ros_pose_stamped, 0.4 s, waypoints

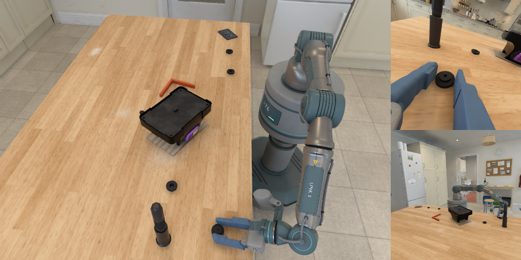R 639 432 20, 70 -63 -34, -67 -75 0, 40. Base. Camera 847 727 858, -26 -62 -74, -92 38 0
pose: {position: {x: 0.6390, y: 0.4320, z: 0.0200}, orientation: {x: 0.766, y: -0.293, z: 0.535, w: 0.204}}
gripper: {position: 0.0396}
base: {forward: 0.0000, left: 0.0000, turn_left: 0.000}

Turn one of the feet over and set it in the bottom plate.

pose: {position: {x: 0.6382, y: 0.4317, z: 0.0276}, orientation: {x: 0.766, y: -0.293, z: 0.535, w: 0.204}}
gripper: {position: 0.0371}
